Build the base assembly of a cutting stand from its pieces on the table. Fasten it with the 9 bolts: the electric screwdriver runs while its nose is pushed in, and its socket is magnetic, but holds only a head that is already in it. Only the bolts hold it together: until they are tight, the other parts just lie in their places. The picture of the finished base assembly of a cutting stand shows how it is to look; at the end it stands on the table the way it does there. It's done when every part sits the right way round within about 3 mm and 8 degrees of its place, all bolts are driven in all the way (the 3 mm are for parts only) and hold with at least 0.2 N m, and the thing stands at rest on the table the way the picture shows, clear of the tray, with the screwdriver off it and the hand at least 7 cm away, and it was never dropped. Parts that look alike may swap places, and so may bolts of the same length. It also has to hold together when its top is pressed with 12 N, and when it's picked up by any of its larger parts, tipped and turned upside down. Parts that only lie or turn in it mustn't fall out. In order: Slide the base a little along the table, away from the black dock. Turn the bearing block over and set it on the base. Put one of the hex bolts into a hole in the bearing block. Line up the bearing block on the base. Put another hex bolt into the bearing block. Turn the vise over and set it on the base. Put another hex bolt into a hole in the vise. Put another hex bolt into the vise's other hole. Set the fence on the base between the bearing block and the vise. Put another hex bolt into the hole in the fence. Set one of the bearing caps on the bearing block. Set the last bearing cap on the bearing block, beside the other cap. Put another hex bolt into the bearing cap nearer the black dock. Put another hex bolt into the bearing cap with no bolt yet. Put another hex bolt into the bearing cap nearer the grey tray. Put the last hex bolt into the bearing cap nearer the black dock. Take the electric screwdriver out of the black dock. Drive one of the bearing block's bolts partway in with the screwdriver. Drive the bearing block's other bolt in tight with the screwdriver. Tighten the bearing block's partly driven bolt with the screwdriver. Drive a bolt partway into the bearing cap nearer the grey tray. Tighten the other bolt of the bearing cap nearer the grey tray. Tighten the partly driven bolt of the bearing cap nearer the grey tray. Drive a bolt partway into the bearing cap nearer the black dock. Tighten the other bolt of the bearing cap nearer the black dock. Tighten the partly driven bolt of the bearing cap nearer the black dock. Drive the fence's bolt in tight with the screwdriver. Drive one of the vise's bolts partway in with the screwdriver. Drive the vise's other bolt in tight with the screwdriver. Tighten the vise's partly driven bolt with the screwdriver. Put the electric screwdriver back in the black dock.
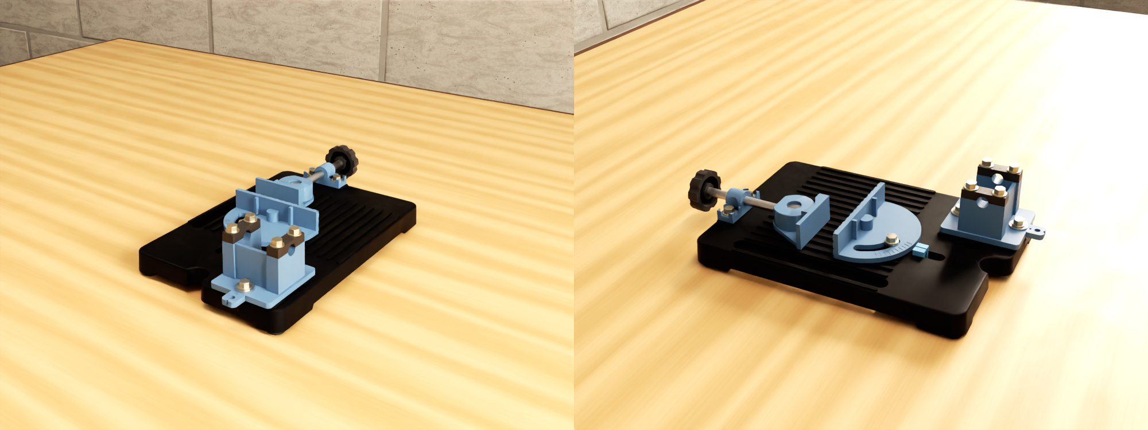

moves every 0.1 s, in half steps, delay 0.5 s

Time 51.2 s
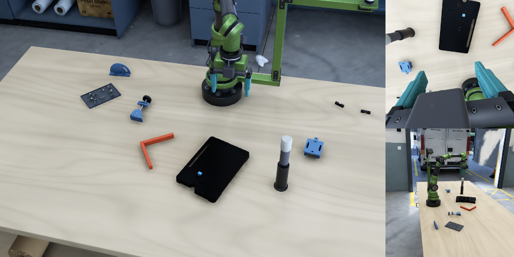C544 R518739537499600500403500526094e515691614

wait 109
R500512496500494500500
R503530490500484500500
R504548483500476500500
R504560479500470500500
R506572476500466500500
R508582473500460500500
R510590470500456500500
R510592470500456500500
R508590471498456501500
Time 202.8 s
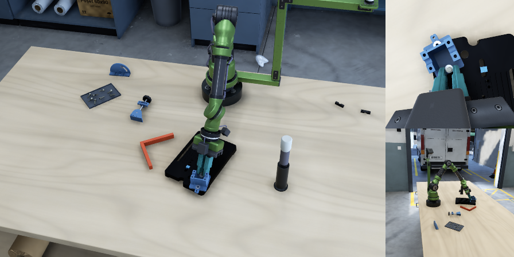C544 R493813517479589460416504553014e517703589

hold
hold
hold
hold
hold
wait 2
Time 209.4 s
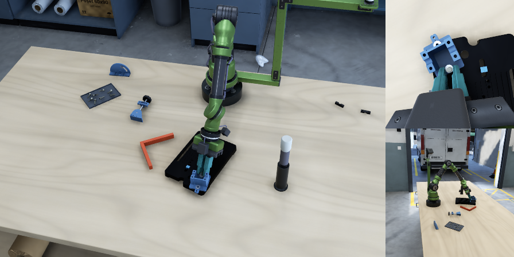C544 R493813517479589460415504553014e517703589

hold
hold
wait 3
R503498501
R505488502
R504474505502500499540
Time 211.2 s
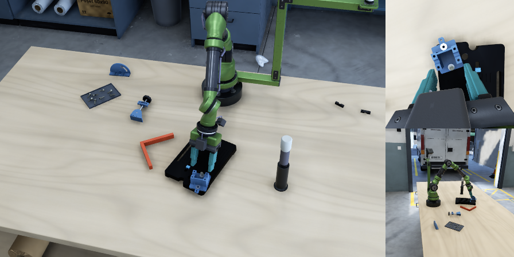C544 R492801513489597477408499540068e506703590

hold
hold
hold
hold
hold
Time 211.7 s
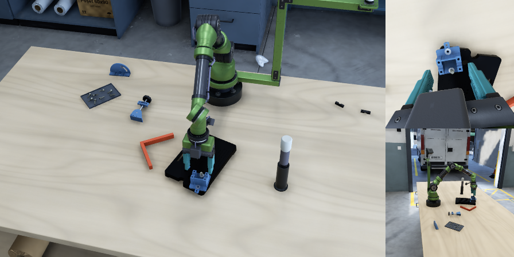C544 R490798509497599490404500527070e502708584

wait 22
R500504500
R499518498
R499532496
R499538496
R500536496
R501530497
R499524498
R500520500
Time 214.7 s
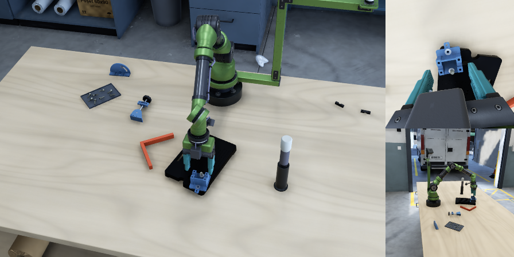C544 R490801509497599490404500527070e502709583

R499514498
hold
hold
R500500500500502500460
R500500500500500500460
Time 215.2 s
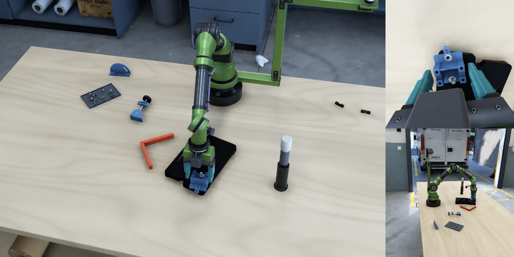C544 R490810508497599490404500527070e501712580

R500500500500500500460
hold
R500500500500500500460
R500500500500500500490
R500500500500500500490
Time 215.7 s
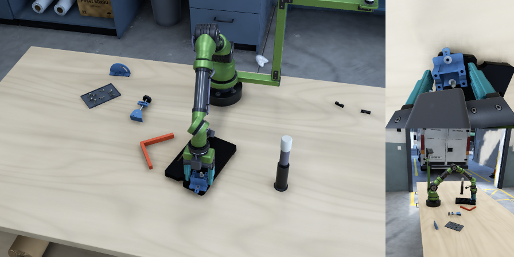C544 R490811508497599490404500527070e501713579

R500500500500500500490
hold
hold
hold
hold
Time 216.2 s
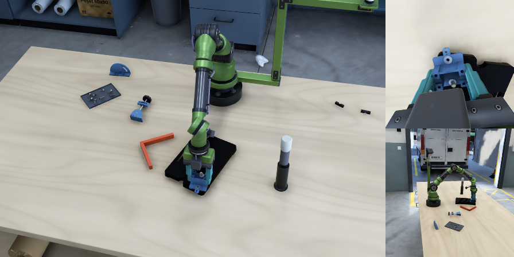C544 R490811508497599490404500527055e501713579

hold
hold
hold
hold
hold
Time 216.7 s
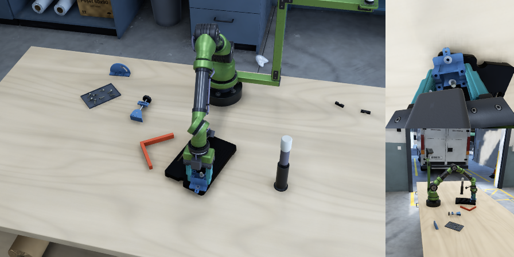C544 R490811508497599490404500527055e501713579

hold
hold
hold
hold
hold
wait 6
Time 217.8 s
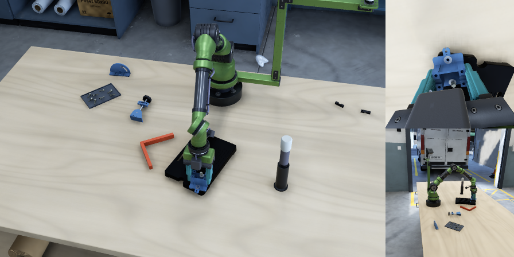C544 R490811508497599490404500527055e501713579

hold
hold
hold
hold
hold
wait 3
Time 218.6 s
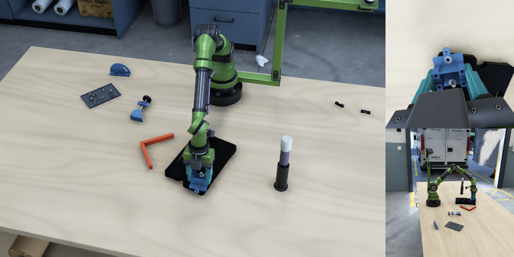C544 R490811508497599490404500527055e501713579

hold
hold
hold
hold
hold
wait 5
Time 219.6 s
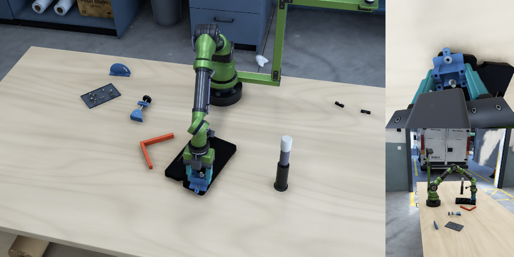C544 R490811508497599490404500527055e501713579

hold
hold
hold
hold
hold
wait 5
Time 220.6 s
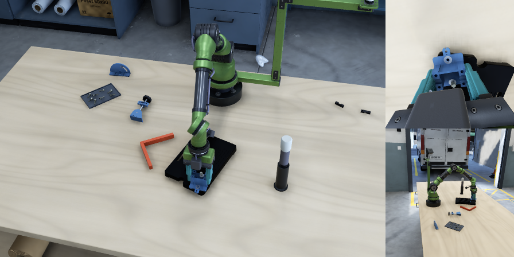C544 R490811508497599490404500527055e501713579

hold
hold
hold
hold
hold
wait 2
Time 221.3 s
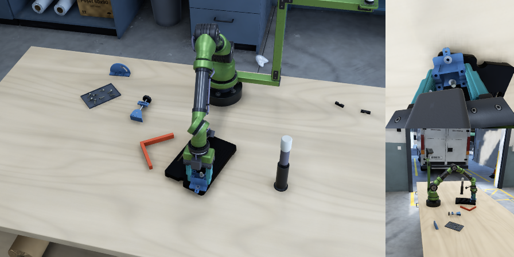C544 R490811508497599490404500527055e501713579

hold
R500500500500502500500
R499500503500508500500
R497500503500514500500
R496500501500516500500
R494498502501516502500
R494498502500516500500
R496498501500514500500
R496498501500514500500
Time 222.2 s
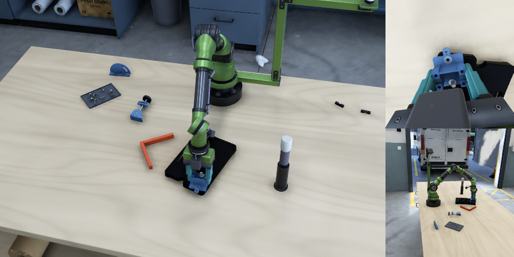C544 R490811509497599490405500531055e502712579

R496498501500514500500
R496498501500514500500
R498498501500512500500
hold
hold
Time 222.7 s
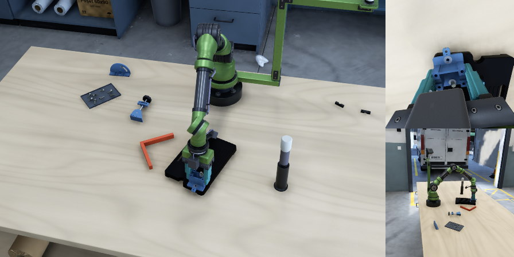C544 R489811509495599491410500544055e503712579

hold
hold
hold
hold
hold
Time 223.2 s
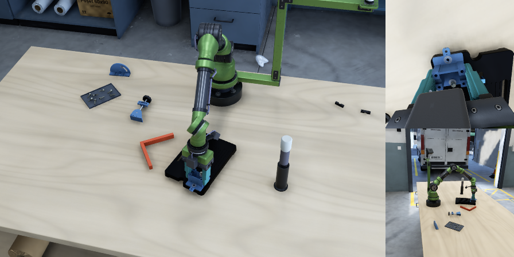C544 R488811509495599491415500553055e504712579

hold
hold
hold
R500498500500500500514
R500498500500500500512
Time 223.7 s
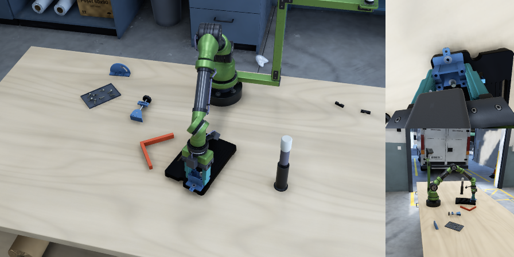C544 R488811509495599491415500553055e504712579

hold
hold
hold
hold
hold
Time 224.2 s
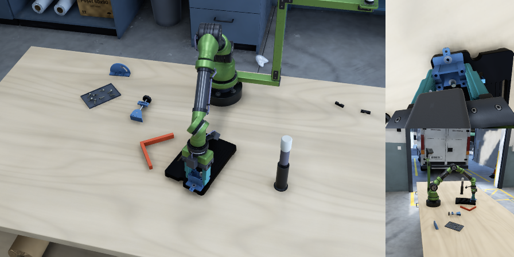C544 R488811509495599491415500553055e504712579

hold
hold
hold
hold
hold
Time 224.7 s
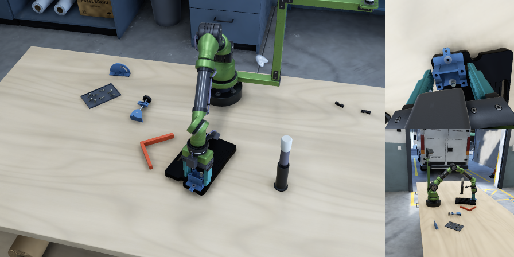C544 R488810509495599491415500553067e504712579

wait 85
R501490502
R501474502500500500460
R500460504498502501460
R499452507499504503460
R492448516499514503500
R483446526494526502500
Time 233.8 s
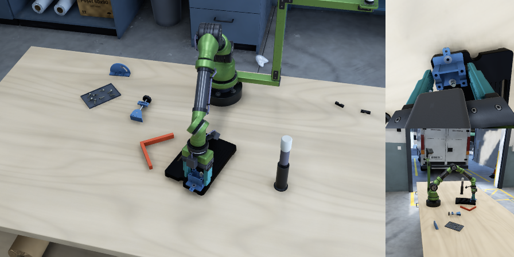C544 R488810509495599491415500553067e504712579

R468446539491538504471
R451448550487546505500
R437460558485552506500
R428474561483556505500
R422486564482558503500
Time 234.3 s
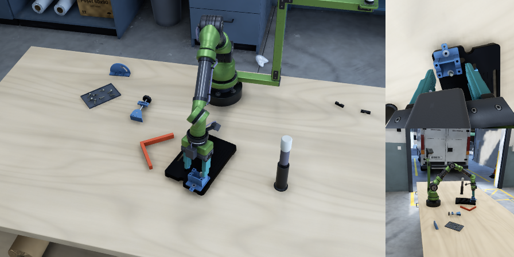C544 R487798512492599490420500560045e506705587

R419492567482556503500
R419498567479554502500
R420500564477552503500
R421500566477552501500
R420498569476552499500
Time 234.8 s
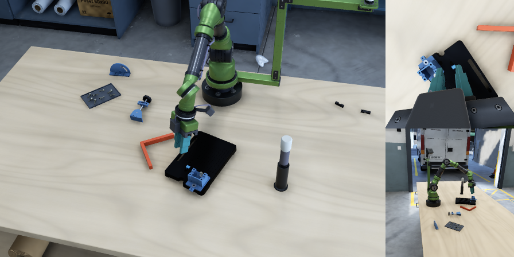C544 R471787527481596482456508589023e508696603

R423498570473554498500
R427498570471552499500
R430496573469552497500
R432496577468552496500
R439496574468546496500
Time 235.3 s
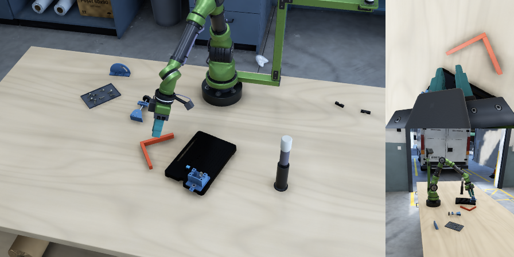C544 R449787546469592474505529596023e507692613

R449498570470542495500
R456500567472540494500
R463500562472536494500
R466498559472532494500
R467496563472532494500
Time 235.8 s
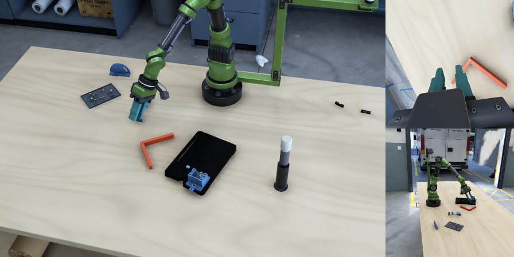C544 R431786564458585467545551573023e505691620

R466496576467538492500
R464496588462542492500
R466498591458542491500
R466496593455542490500
R468496597456540487500e467508498
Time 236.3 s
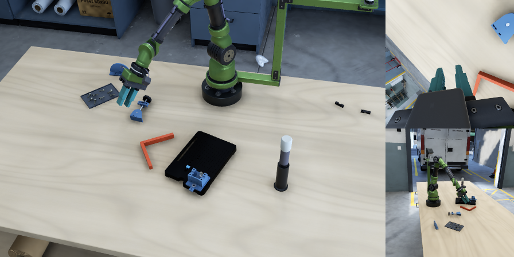C544 R419786582450578461569563536023e503690626

R471496598455538486500e456512487
R472496596454536486500e444518484
R471496594454534486500e431526483
R473504588454532486500e417536482
R478514578456528487500e410546485
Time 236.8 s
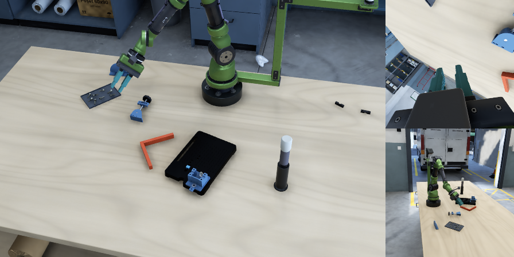C544 R410785606440567455579560484023e499691630

R480526564464522491500e411554488
R484538545473518492500e416560489
R490550528478514494500e424564488
R495558515483510496500e429568485
R496560506490506497500e438570480
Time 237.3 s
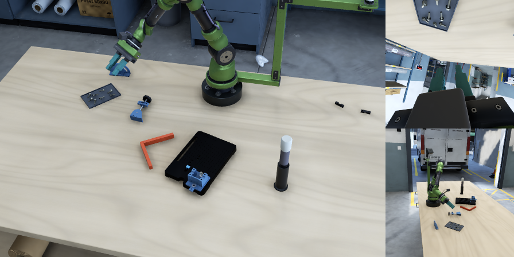C544 R402785635432553450570527434023e477700625

R496560501493504499500e446572479
R498560501493504499500e451576479
R500558500493504499500e457576479
R500546500495502498500e468566480
R500532500497502499500e481548484
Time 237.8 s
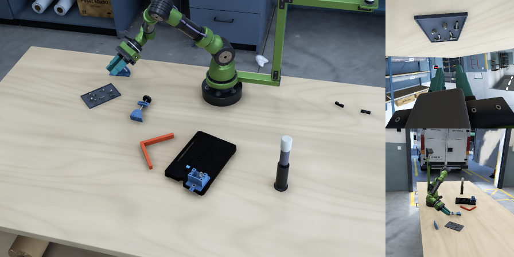C544 R399798644428547448561506421023e456718621

R500516500
hold
hold
hold
hold
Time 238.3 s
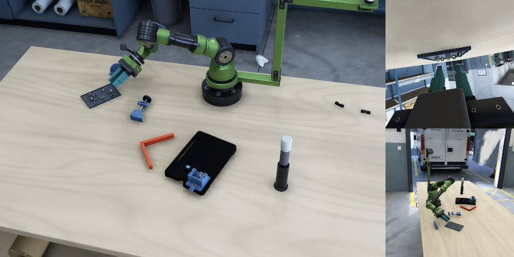C544 R399812644428545447559500419023e446736616

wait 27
R500500500500500500493
R496506495500498500500e496512495
R489512489500496500500e493524488
R485512489497496499500e494528485
R488510492e496526484
R491508493500500500500
R491508493
R493506494
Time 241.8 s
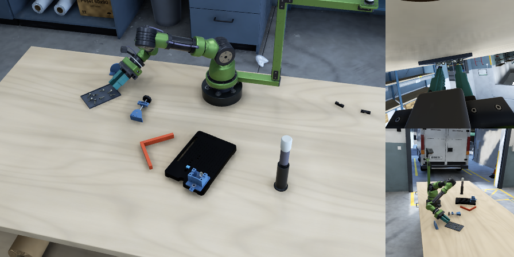C544 R398814643428545447560500420021e445739615

hold
R500500500
R500500500500500500484
hold
hold
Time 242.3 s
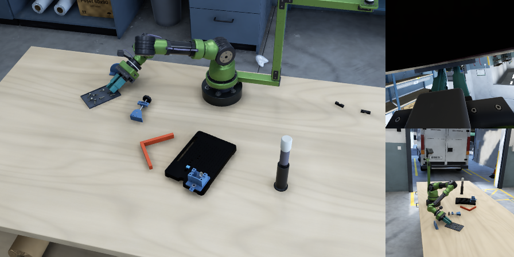C544 R395817641429545446561499420016e444743612

hold
hold
hold
hold
hold
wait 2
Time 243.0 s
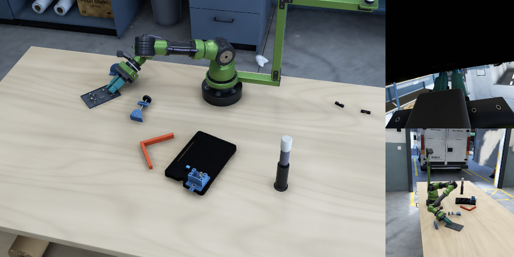C544 R395817641429545446561500420011e444743612

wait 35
R500496500
R500482500
R504468499502500499500
R507456491504498499500
R510448483505498496500e528462467
R518440469508498493500
R527436455511498491500
R536446440515498490500
R544460428518498486500e589474404
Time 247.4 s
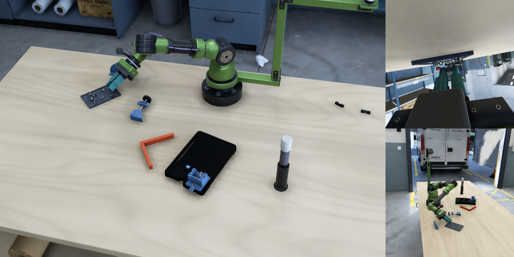C544 R396811640429546446561500421011e447738610

R548478420518498486500
R550494415518496486500
R552502414518496486500
R552504414517496484500e612536418
R554504414516496485500
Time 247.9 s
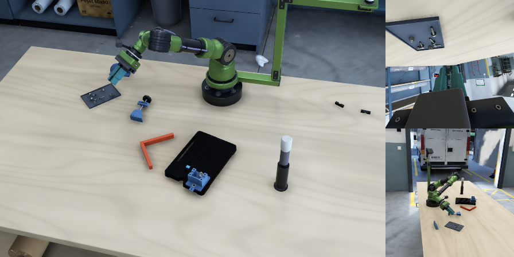C544 R404796626435559452562504422011e465726589

R554506414516496485500
R554506416517494484500
R553502416517494484500e612548472
R553502416517496484500
R554504416516496485500
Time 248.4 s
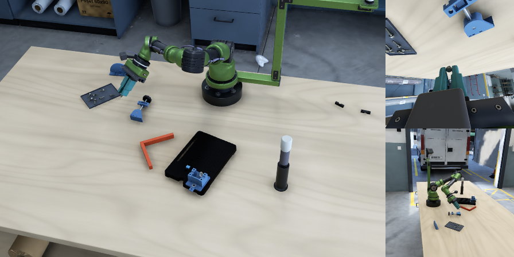C544 R418795603445574462565509425011e496733566

R554504416516496485500
R554504416517496483500
R554502416517496483500
R553502418515494483500e542518509
R553502418515494483500
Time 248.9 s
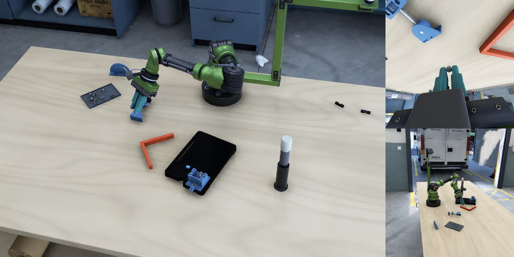C544 R433796580458587473570512429011e526746559

R555502417515496483500
R555502417515496483500
R554502416515494483500
R554502416515494483500
R555502417515494483500
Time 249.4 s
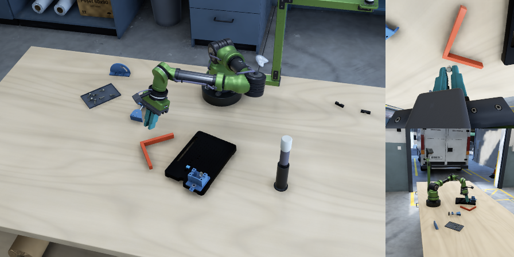C544 R446797560471595485574512434011e539751561

R553500418515494483500
R553500418515496483500
R553500418514496481500
R554500420514494481500
R551504423512494482500
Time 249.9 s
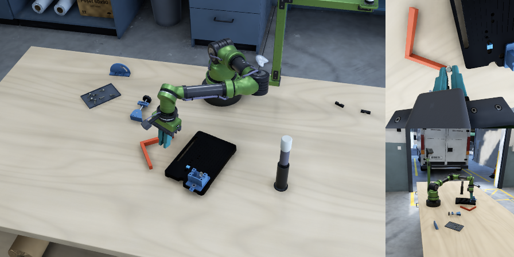C544 R463797534488599501579510440011e541750562

R547510429512496482500
R538524446511496485500
R526536462509496485500
R513540480506498489500
R504538494
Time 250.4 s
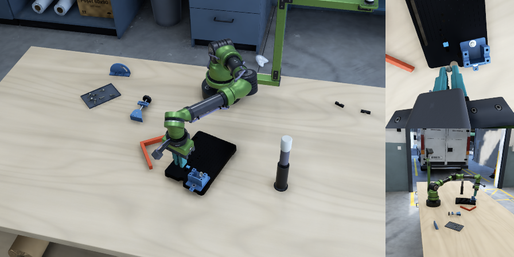C544 R478798512504599515583505445011e529748559

R501532497501500497500
R499524498
R498512501
hold
hold
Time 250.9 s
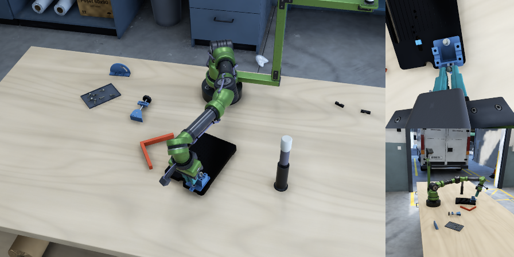C544 R484805503514596523585501447011e515753556

hold
hold
hold
hold
hold
hold
